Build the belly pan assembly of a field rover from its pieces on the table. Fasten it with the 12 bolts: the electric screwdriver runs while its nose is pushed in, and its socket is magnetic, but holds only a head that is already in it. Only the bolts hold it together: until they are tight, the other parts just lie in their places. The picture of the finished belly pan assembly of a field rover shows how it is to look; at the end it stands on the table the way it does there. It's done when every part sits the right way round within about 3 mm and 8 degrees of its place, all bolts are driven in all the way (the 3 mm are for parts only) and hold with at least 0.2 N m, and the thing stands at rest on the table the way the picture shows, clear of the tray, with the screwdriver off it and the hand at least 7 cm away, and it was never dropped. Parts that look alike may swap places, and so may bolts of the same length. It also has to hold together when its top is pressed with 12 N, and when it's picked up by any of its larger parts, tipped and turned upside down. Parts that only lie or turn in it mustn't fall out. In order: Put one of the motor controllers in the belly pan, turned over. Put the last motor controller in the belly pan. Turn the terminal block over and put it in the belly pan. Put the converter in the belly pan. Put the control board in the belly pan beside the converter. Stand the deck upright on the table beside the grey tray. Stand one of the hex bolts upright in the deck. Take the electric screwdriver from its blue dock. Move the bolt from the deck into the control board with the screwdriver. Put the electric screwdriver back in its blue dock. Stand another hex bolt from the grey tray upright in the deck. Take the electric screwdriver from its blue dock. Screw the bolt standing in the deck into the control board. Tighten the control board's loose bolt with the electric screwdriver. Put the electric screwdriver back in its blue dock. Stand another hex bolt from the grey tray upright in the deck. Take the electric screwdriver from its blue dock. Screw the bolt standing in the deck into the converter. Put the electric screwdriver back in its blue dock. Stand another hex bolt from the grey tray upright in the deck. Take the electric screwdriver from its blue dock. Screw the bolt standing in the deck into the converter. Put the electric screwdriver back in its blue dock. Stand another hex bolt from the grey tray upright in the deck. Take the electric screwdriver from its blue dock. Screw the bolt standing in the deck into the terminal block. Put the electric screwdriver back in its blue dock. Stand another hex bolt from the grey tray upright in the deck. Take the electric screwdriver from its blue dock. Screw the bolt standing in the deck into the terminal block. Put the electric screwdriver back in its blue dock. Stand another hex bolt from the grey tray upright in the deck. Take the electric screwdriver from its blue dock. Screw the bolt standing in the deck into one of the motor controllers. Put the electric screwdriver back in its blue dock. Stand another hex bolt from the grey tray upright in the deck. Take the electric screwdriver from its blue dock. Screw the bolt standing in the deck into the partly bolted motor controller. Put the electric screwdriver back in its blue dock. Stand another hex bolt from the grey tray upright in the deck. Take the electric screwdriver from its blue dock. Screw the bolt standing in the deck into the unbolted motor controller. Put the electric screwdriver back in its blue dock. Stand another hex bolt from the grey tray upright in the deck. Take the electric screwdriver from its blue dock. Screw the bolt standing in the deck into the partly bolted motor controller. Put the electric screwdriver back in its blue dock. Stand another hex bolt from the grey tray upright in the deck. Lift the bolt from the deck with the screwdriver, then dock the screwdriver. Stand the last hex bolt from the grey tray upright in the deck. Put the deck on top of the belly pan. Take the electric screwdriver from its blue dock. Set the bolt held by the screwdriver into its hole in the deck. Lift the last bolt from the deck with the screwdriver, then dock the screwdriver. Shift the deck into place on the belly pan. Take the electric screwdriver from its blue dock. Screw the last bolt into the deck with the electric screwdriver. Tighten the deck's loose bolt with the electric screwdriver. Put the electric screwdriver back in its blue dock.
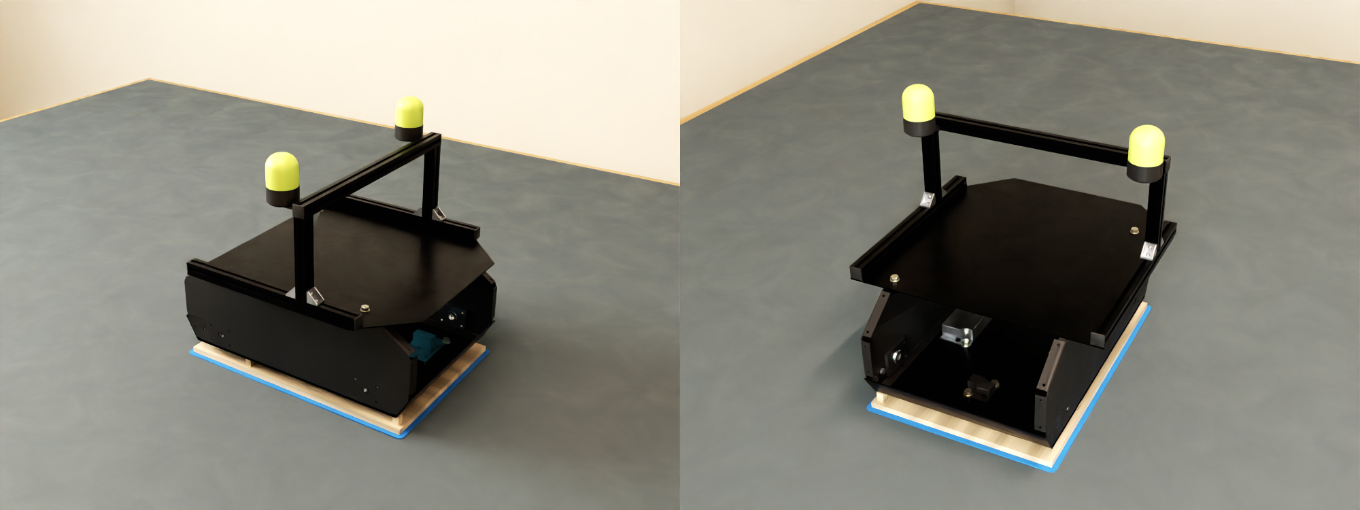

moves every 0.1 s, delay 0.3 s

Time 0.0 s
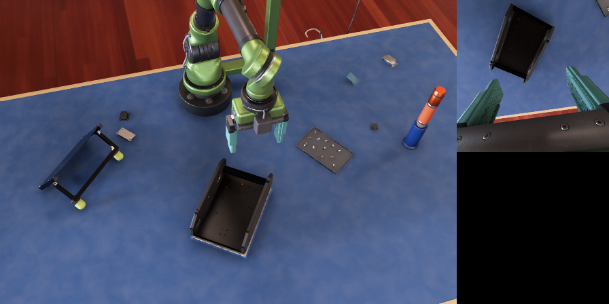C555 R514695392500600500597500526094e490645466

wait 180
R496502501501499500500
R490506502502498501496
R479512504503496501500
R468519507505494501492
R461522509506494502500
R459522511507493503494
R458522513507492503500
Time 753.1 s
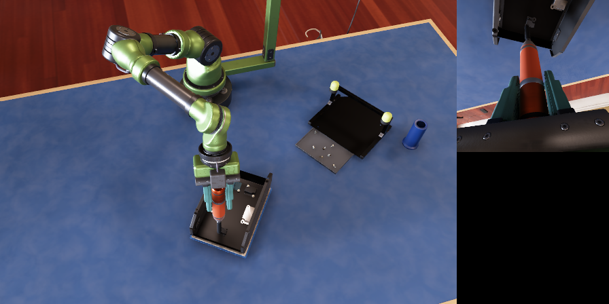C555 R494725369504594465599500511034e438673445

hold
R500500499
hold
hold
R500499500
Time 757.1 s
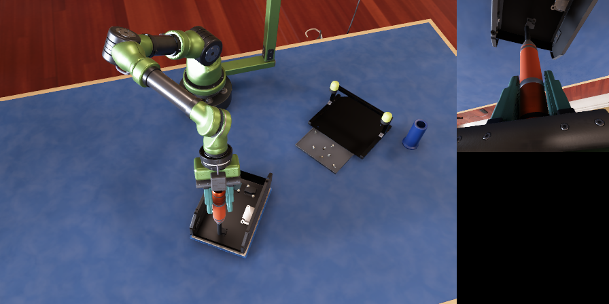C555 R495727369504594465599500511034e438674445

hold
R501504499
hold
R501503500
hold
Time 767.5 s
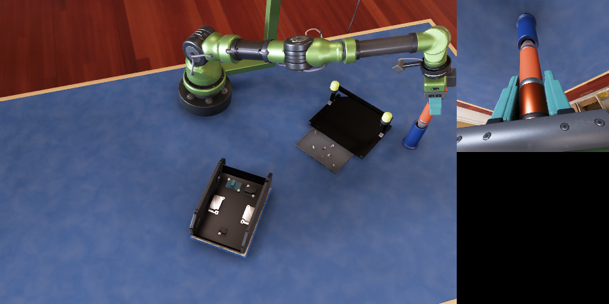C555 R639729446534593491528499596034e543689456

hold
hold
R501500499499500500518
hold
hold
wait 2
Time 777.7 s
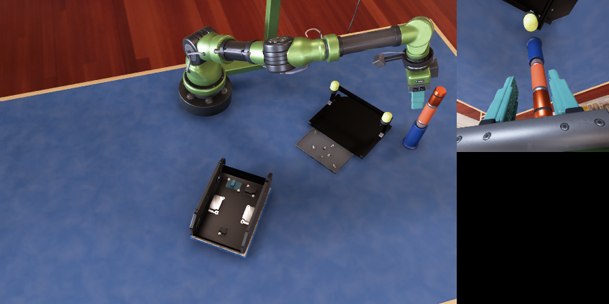C555 R621722446529596498507500600046e528681443

R459531495499480507500
R460531495498480507500
R461531494498480506495e477507486
R461531494497481506500
R462531495496481506500
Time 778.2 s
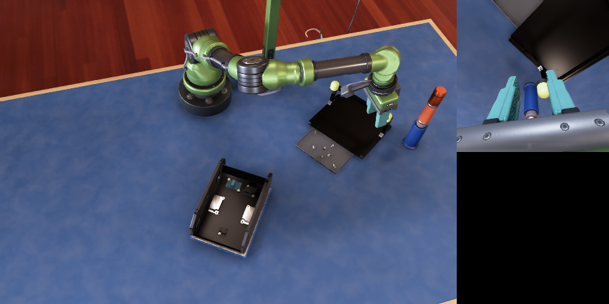C555 R601737444518598505473500596040e512684431

R464529495496481506500e481505492
R465527495497482505496
R472521496497486503500
R481515498498491502500
R490508499499495502500
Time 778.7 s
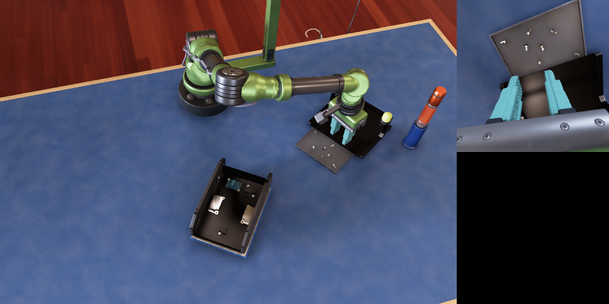C555 R580755441505600503439501579035e500686425

hold
hold
hold
hold
hold
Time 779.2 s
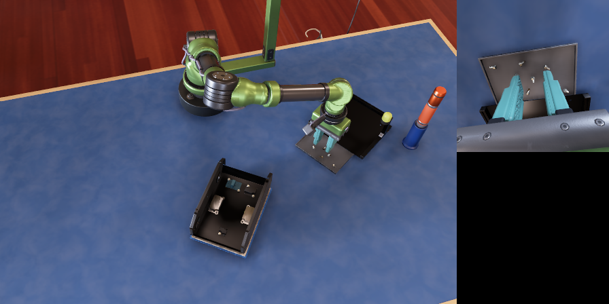C555 R569763440500600500425500566031e495687423

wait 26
R500500500500500500492
hold
hold
hold
R500500500500500500492
hold
R500500500500500500496
R500502500500499500500
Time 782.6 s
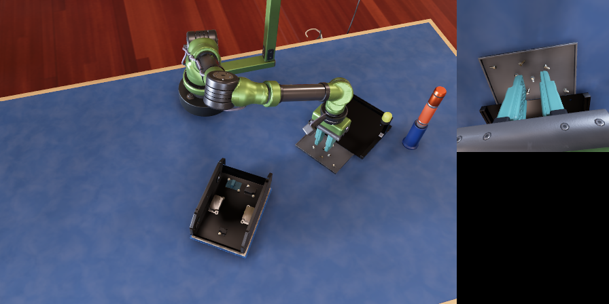C555 R569763440500600500425500566017e495687423

R499505499
R499508498500498500500
R500510498500497500500
R501510499
R500509499e500508497
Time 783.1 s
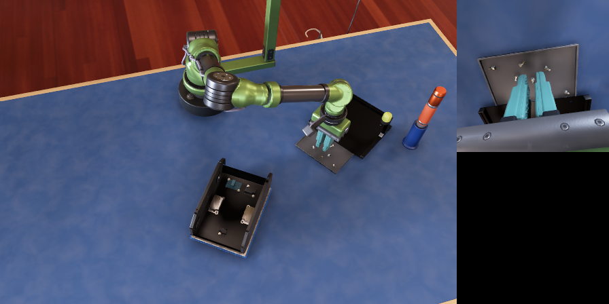C555 R568765439500600500424500565013e495687423

R499507499
R500504500
hold
hold
R500500499500500500495
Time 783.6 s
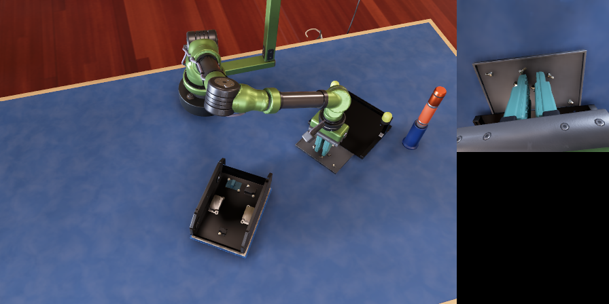C555 R568769439500600500423500563013e496691422

hold
R500500500500500500495
hold
R500500500500500500497
hold
hold
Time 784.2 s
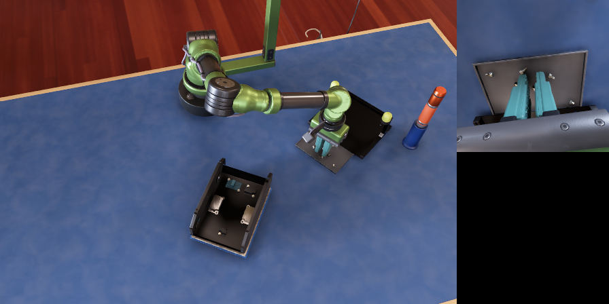C555 R569770439500600500423500563007e496691422

hold
hold
hold
R500500500500500500497
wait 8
R500496501
R499491501499502500500
R499485502496507503500
R499481503494512506500
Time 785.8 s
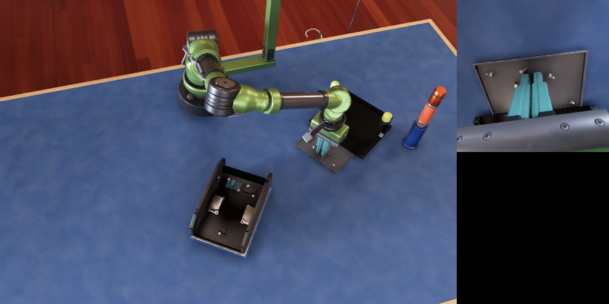C555 R569770439500600500423500563006e496691422

R499480506491520510500
R498482509489527515500e534482520
R497486511489530518500
R496490512491531520500
R496493514493532521500e540503521
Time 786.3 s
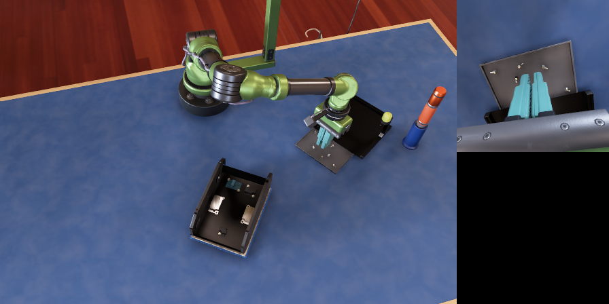C555 R568761440490599492436500577006e501682427

R497495516495532522500
R497498517499531522500
R498500518501531522500
R499504520504532522500e525528507
R500507521506532521500
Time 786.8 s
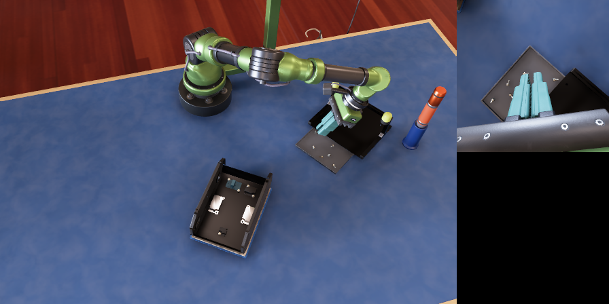C555 R566756448449586496491500600006e523681439

R501510519508530519500
R503511517510527516500
R502510513508521512500e499528490
R501507509506514508500
hold
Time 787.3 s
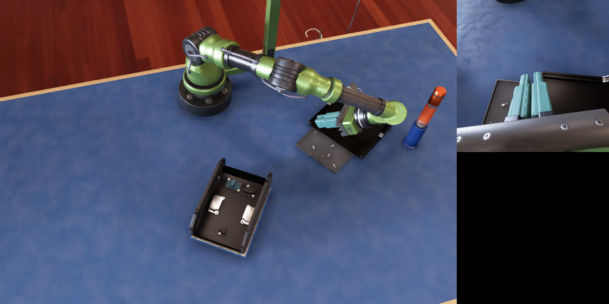C555 R566758458429558540549500587006e536696442

R500501501501502500500
hold
R500500500500500500500
hold
hold
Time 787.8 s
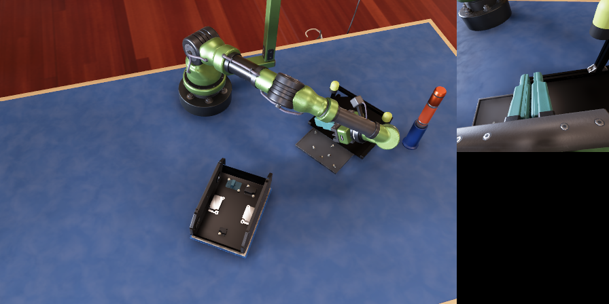C555 R567762462434544561568500573006e535705439

hold
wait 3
R500502500
R499505500
R499505500
R500504500
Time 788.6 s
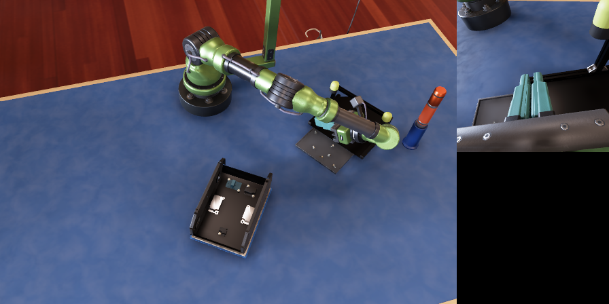C555 R567762462434544561568500573006e535705439

R500504500
R500503500
R500502500
R500502500
R500502500
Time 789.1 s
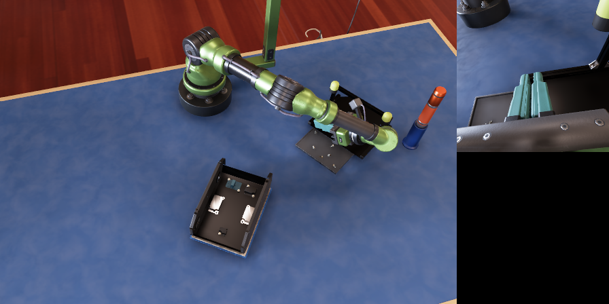C555 R567764463434544561568500573006e535706439

R500502500
hold
R500501499
hold
hold
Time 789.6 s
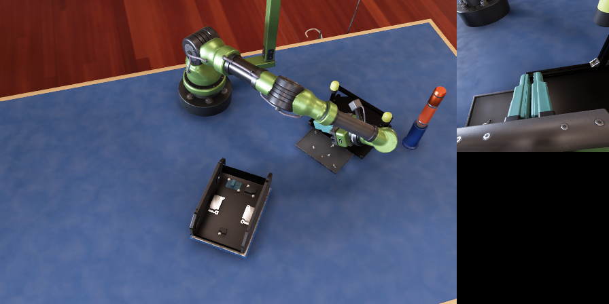C555 R567765463434544561568500573006e535707439

hold
hold
hold
R499500500500500500505
hold
R500500500
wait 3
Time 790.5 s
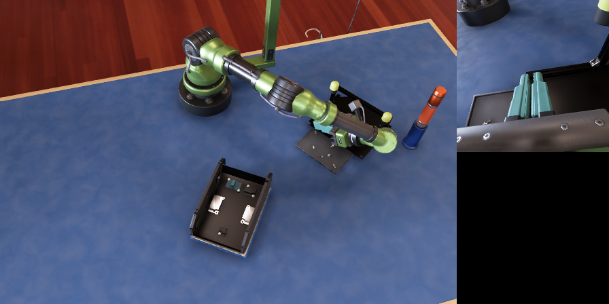C555 R567765462434544561568500573006e535707439

R500499500
R500497500
R500494500
R500490500
R500488500500500500509
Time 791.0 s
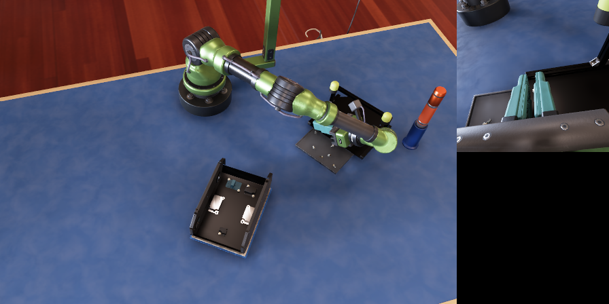C555 R567765462434544561568500573011e535707439

R500489500
R499492500500500500523
R499495500
R500497500
hold
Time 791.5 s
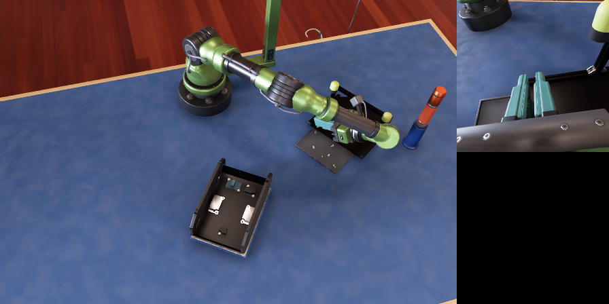C555 R567760462434544561568500573015e535703439

hold
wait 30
R500499501
R500493501
R501486501498499498504e496490499
R501476501496498496500
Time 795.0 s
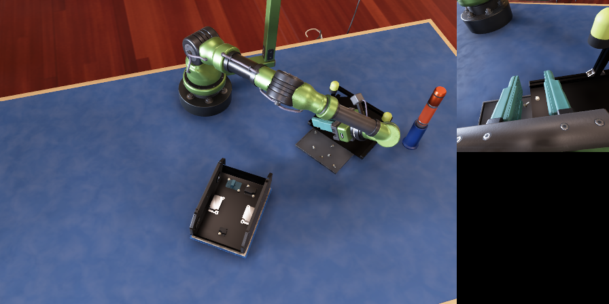C555 R567759462434544561568500573034e534702439

R500466501495497494500
R501460501493497492500
R504458501492496490500e487464507
R507458500491495489500
R510458499490495488500
